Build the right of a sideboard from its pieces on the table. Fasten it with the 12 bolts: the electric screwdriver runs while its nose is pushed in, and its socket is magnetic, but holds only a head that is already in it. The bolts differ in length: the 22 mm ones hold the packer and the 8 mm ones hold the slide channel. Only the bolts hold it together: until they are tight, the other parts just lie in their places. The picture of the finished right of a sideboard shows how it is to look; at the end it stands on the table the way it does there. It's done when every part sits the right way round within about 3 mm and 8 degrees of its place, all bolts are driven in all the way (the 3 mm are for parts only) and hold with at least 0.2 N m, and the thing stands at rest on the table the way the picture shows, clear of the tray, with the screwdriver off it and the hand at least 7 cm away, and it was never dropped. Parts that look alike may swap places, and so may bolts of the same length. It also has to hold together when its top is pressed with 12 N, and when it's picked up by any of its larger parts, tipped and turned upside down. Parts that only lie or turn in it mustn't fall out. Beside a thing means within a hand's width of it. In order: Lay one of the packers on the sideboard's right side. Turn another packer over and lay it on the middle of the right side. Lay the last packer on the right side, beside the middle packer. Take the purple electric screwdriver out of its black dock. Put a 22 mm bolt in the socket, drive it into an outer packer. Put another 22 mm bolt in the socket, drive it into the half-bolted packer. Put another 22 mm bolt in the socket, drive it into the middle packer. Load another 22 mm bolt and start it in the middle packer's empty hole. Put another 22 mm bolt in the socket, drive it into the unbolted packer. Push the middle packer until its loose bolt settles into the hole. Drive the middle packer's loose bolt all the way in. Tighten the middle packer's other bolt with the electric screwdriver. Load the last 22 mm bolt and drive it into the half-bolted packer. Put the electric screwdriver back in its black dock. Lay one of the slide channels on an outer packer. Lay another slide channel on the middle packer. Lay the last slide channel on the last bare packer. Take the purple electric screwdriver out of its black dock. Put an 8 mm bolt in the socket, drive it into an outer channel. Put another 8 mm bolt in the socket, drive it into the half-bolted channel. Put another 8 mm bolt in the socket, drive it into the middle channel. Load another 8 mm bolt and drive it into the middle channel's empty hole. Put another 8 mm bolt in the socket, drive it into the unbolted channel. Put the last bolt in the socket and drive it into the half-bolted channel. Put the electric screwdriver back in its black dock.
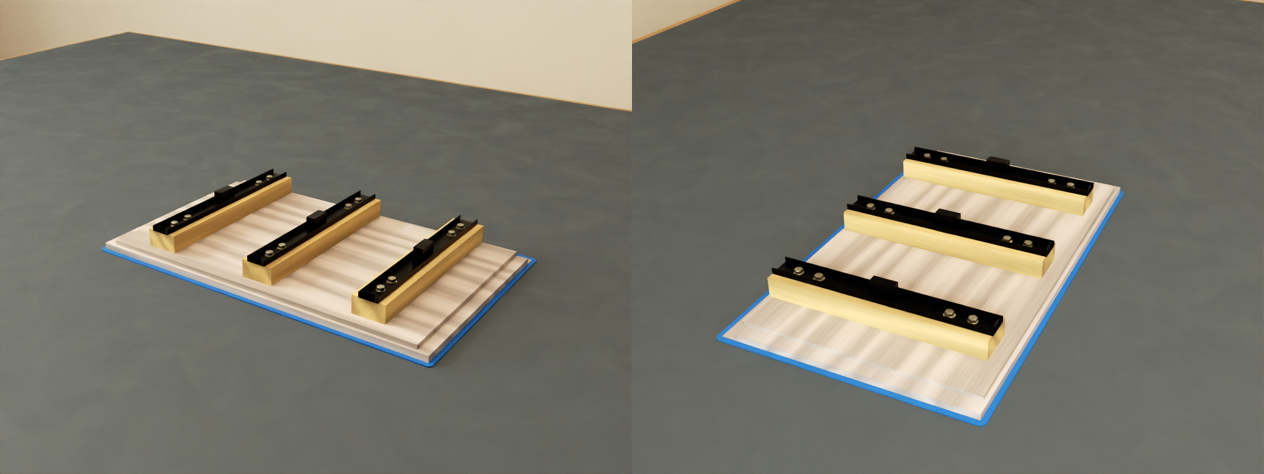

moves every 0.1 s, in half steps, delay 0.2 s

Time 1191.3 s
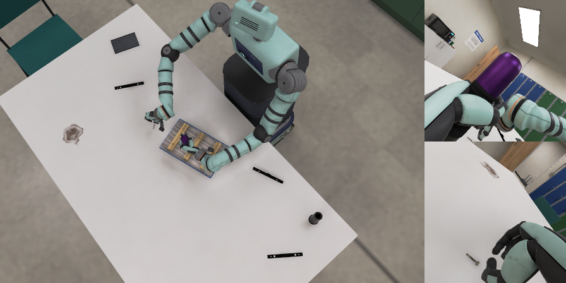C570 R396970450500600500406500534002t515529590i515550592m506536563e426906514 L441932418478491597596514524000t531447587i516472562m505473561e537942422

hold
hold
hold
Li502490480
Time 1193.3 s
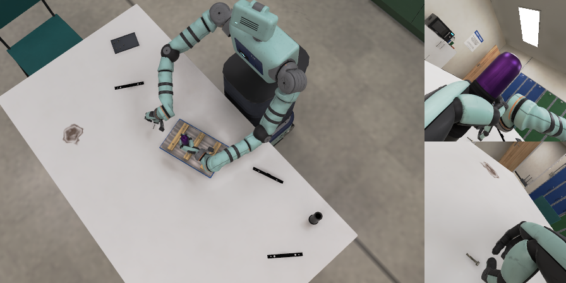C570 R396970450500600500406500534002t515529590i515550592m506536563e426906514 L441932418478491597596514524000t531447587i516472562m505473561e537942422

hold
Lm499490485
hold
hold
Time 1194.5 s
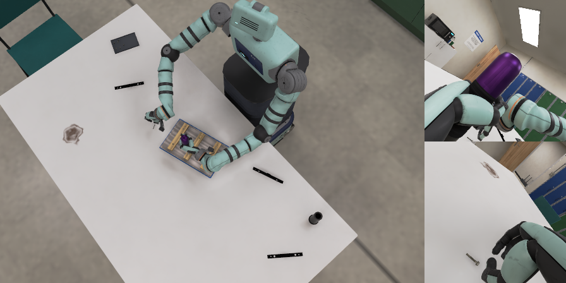C570 R396970450500600500406500534002t515529590i515550592m506536563e426906514 L441932418478491597596514524000t531447587i516472562m504473561e537942422

hold
hold
hold
hold
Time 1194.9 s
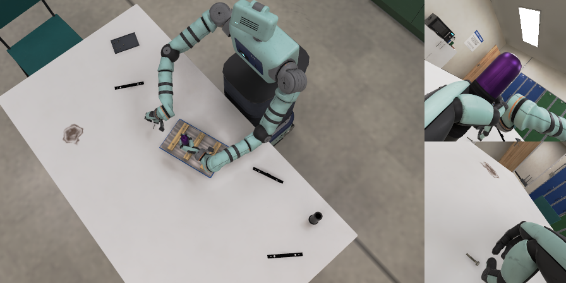C570 R396970450500600500406500534002t515529590i515550592m506536563e426906514 L441932418478491597596514524000t531447587i516472562m504473561e537942422

hold
hold
hold
hold
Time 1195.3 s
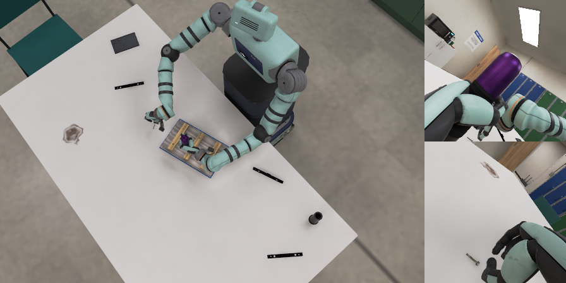C570 R396970450500600500406500534002t515529590i515550592m506536563e426906514 L441932418478491597596514524000t531447587i516472562m504473561e537942422

hold
hold
hold
hold
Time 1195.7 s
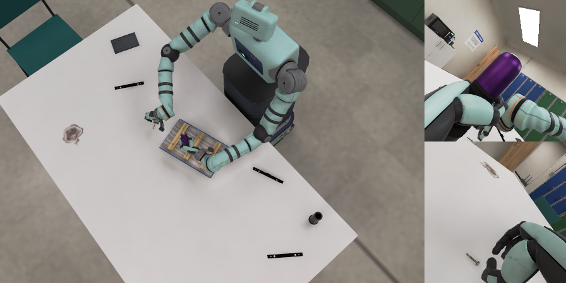C570 R396970450500600500406500534002t515529590i515550592m506536563e426906514 L441932418478491597596514524000t531447587i516472562m504473561e537942422

hold
Lt497489493m500490486
hold
hold
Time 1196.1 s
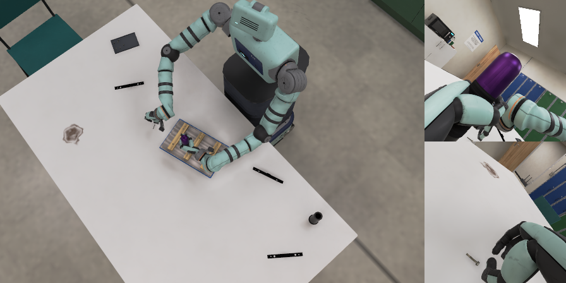C570 R396970450500600500406500534002t515529590i515550592m506536563e426906514 L441932418478491597596514524000t531447587i516472562m504473561e537942422

hold
hold
hold
hold
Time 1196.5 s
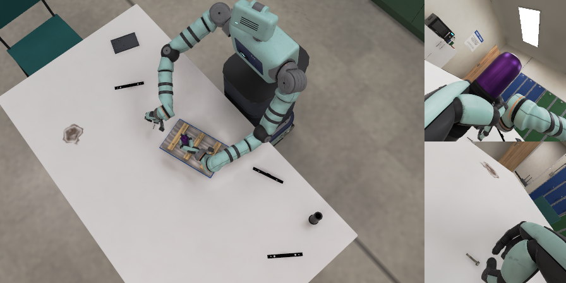C570 R396970450500600500406500534002t515529590i515550592m506536563e426906514 L441932418478491597596514524000t531447587i516472562m505473561e537942422

hold
hold
hold
hold
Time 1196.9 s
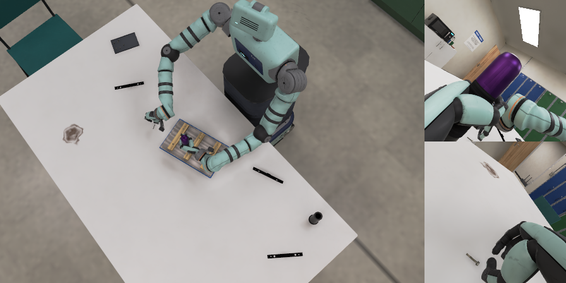C570 R396970450500600500406500534002t515529590i515550592m506536563e426906514 L441932418478491597596514524000t531447587i516472562m505473561e537942422

hold
hold
hold
hold
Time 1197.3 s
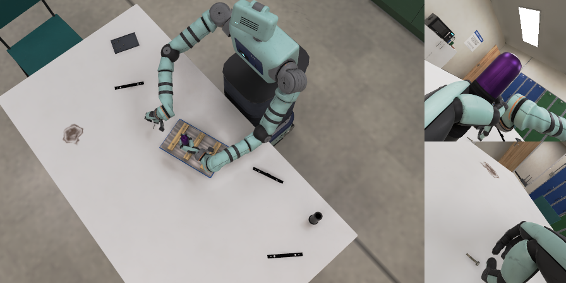C570 R396970450500600500406500534002t515529590i515550592m506536563e426906514 L441932418478491597596514524000t531447587i516472562m505473561e537942422

Li501490481
hold
hold
hold
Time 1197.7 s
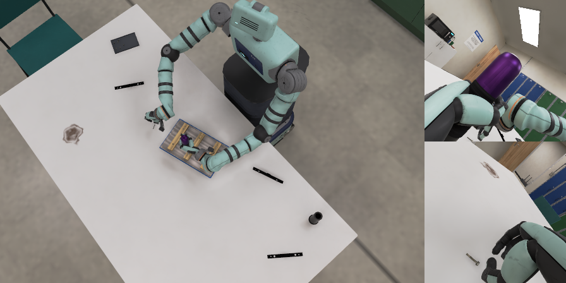C570 R396970450500600500406500534002t515529590i515550592m506536563e426906514 L441932418478491597596514524000t531447587i516472562m505473561e537942422

hold
hold
hold
hold
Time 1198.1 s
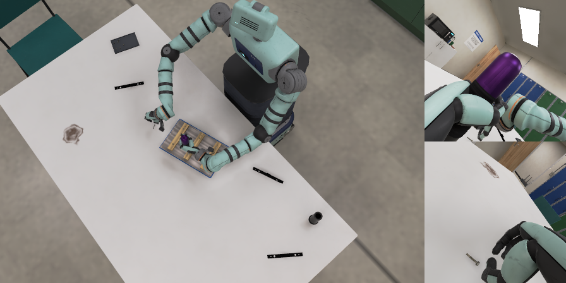C570 R396970450500600500406500534002t515529590i515550592m506536563e426906514 L441932418478491597596514524000t531447587i516472562m505473561e537942422

hold
hold
hold
hold
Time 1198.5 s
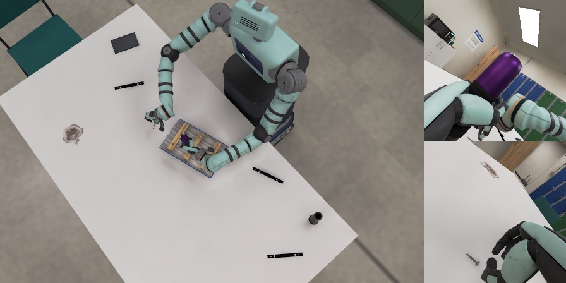C570 R396970450500600500406500534002t515529590i515550592m506536563e426906514 L441932418478491597596514524000t531447587i516472562m505473561e537942422

hold
hold
hold
hold
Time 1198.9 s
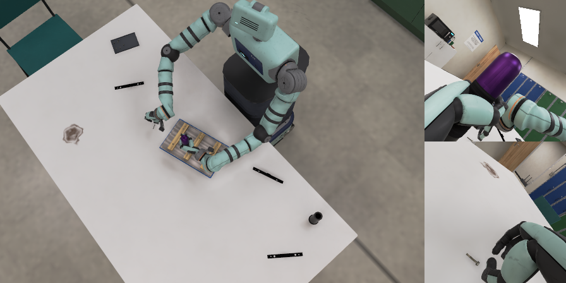C570 R396970450500600500406500534002t515529590i515550592m506536563e426906514 L441932418478491597596514524000t531447587i516472562m505473561e537942422

hold
hold
hold
hold
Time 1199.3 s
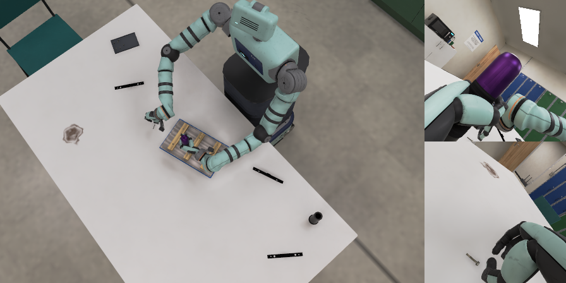C570 R396970450500600500406500534002t515529590i515550592m506536563e426906514 L441932418478491597596514524000t531447587i516472562m505473561e537942422

hold
hold
hold
hold
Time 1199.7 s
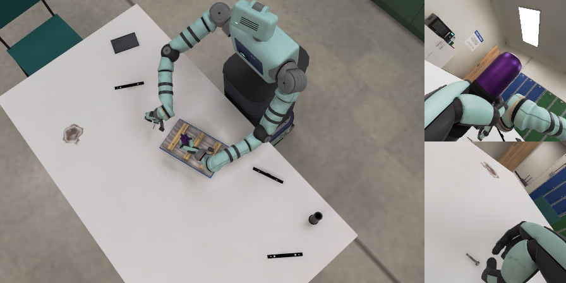C570 R396970450500600500406500534002t515529590i515550592m506536563e426906514 L441932418478491597596514524000t531447587i516472562m505473561e537942422

Li501490480
hold
hold
hold
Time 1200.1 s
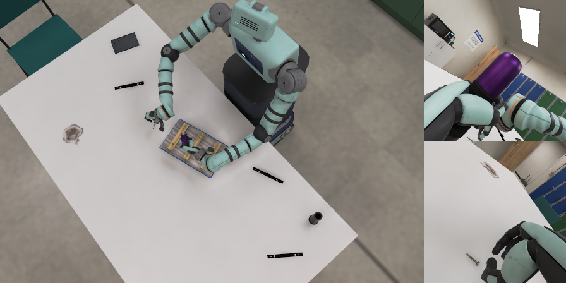C570 R396970450500600500406500534002t515529590i515550592m506536563e426906514 L441932418478491597596514524000t531447587i516472562m505473561e537942422

hold
hold
hold
hold
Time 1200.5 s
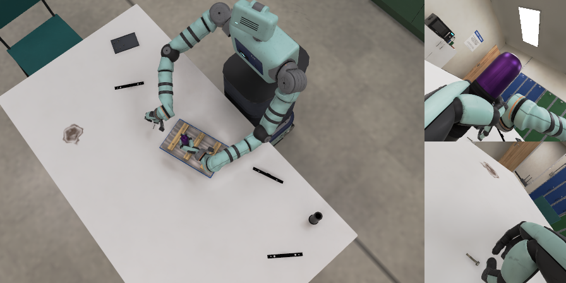C570 R396970450500600500406500534002t515529590i515550592m506536563e426906514 L441932418478491597596514524000t531447587i516472562m505473561e537942422

hold
hold
hold
hold
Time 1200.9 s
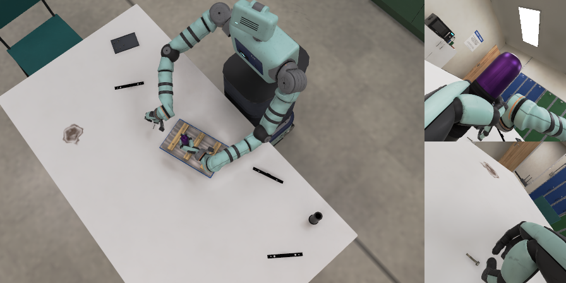C570 R396970450500600500406500534002t515529590i515550592m506536563e426906514 L441932418478491597596514524000t531447587i516472562m505473561e537942422

hold
hold
hold
hold
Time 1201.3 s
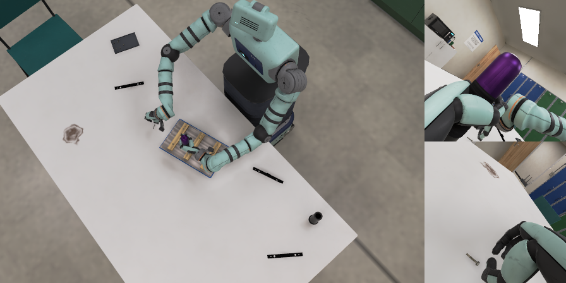C570 R396970450500600500406500534002t515529590i515550592m506536563e426906514 L441932418478491597596514524000t531447587i516472562m505473561e537942422

hold
hold
hold
hold
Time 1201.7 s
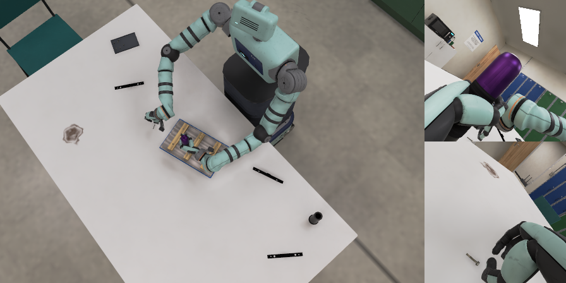C570 R396970450500600500406500534002t515529590i515550592m506536563e426906514 L441932418478491597596514524000t531447587i516472562m505473561e537942422

hold
hold
hold
hold
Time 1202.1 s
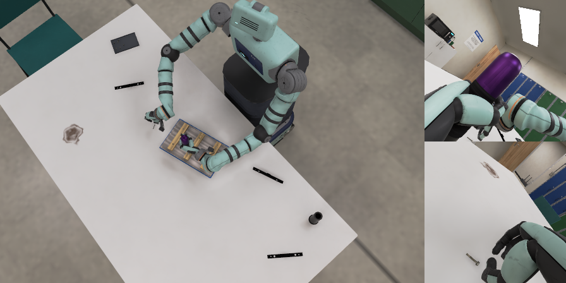C570 R396970450500600500406500534002t515529590i515550592m506536563e426906514 L441932418478491597596514524000t531447587i516472562m505473561e537942422

hold
hold
hold
hold
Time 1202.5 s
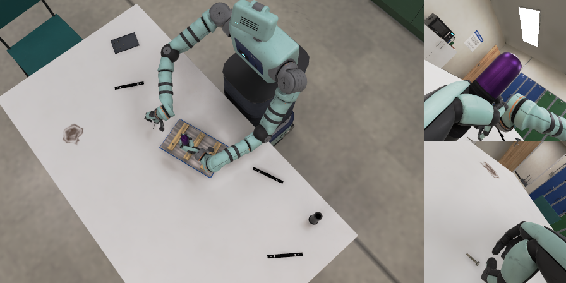C570 R396970450500600500406500534002t515529590i515550592m506536563e426906514 L441932418478491597596514524000t531447587i516472562m505473561e537942422

hold
hold
Li502490480
hold
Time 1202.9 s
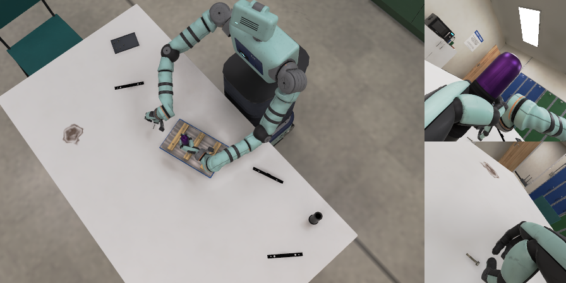C570 R396970450500600500406500534002t515529590i515550592m506536563e426906514 L441932418478491597596514524000t531447587i516472562m505473561e537942422

Lt498489493
hold
hold
hold
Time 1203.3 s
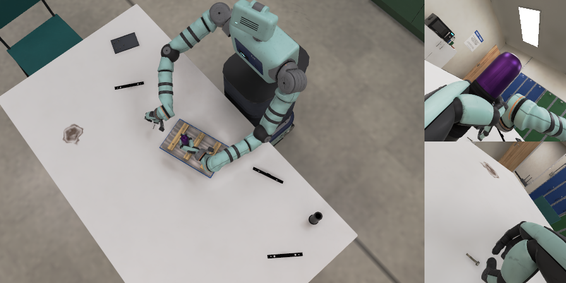C570 R396970450500600500406500534002t515529590i515550592m506536563e426906514 L441932418478491597596514524000t531447587i517472562m505473561e537942422

hold
hold
hold
hold
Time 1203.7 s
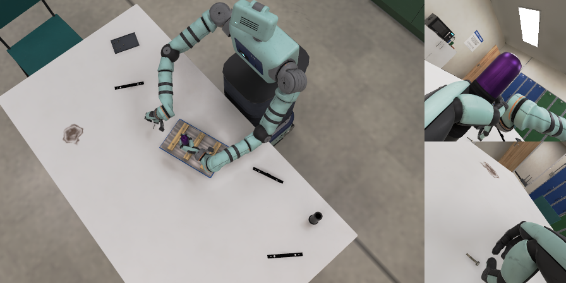C570 R396970450500600500406500534002t515529590i515550592m506536563e426906514 L441932418478491597596514524000t531447587i517472562m505473561e537942422

hold
Li501490481
hold
hold
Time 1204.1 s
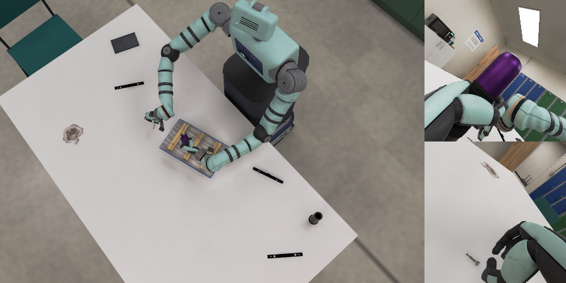C570 R396970450500600500406500534002t515529590i515550592m506536563e426906514 L441932418478491597596514524000t531447587i517472562m505473561e537942422

hold
hold
hold
hold
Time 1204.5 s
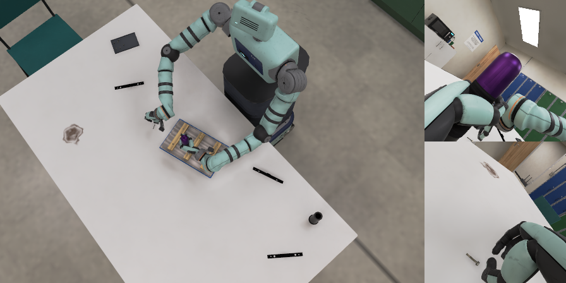C570 R396970450500600500406500534002t515529590i515550592m506536563e426906514 L441932418478491597596514523000t531447587i516472562m505473561e537942422

Lt497489493
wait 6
Li501490480
L500502500
L500500500502500499500
L502498499
L503496501
L503494501
L503492501
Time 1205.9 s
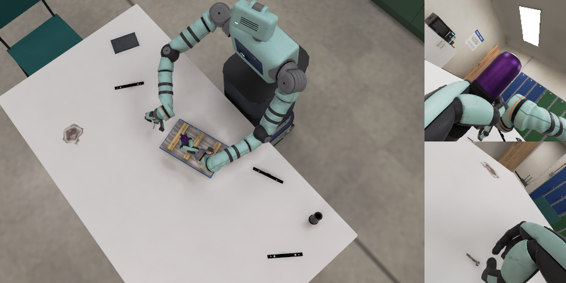C570 R396970450500600500406500534002t515529590i515550592m506536563e426906514 L441931418478491597596513524000t531447587i516472562m505473561e537942421

L503486501t497489493
L503468501
L501450502
L502456503
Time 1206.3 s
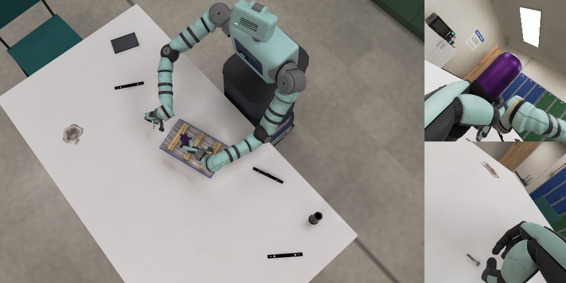C570 R396970450500600500406500534002t515529590i515550592m506536563e426906515 L441928418477490597596513524000t531447587i516472562m505473561e538941421

L501468502
L501482502
L501492502
hold
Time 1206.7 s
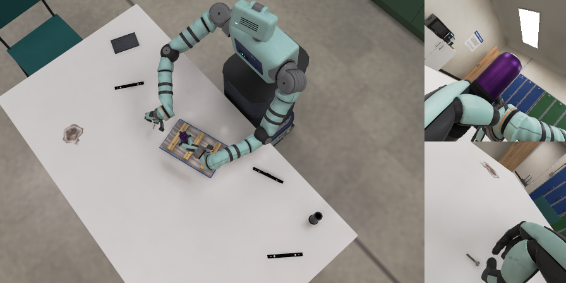C570 R396970450500600500406500534002t515529590i515550592m506536563e426906515 L441922418478490597596513524000t531447587i516472562m505473561e538940419

hold
hold
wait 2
L501494502e509484474
Le519472452
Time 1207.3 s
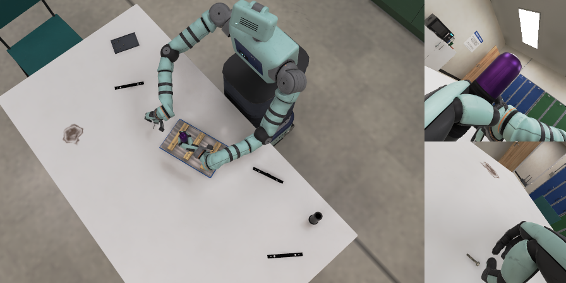C570 R396970450500600500406500534002t515529590i515550592m506536563e426906515 L441922418478490597596513524000t531447587i516472562m505473561e538940419

L503496501e520468450
Le517466453
Le512462456
L503496501497500499500e505472472
